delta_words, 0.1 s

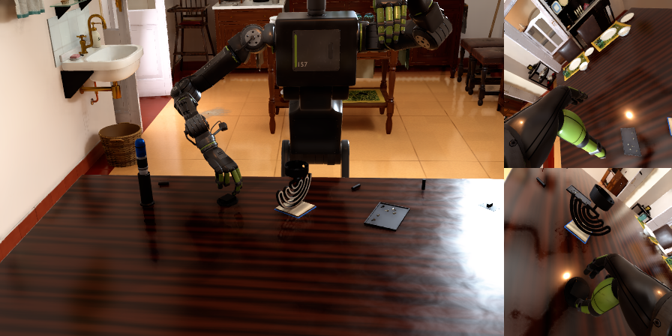R -107 782 1633, 1 100 0, 77 -1 -64, 52, tips 15 13 125, 24 80 126, 6 80 125, -10 40 66, -21 39 59. L 329 279 1478, 0 100 0, 11 0 99, 96, tips 15 12 123, 21 -106 124, 4 -106 125, -13 -107 122, -28 -104 102. Base. Camera 828, -1 40 92, 100 4 0

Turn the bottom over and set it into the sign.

R down 2 open 1t500500500i500500500m500500500r500500500l500500500 L right 0
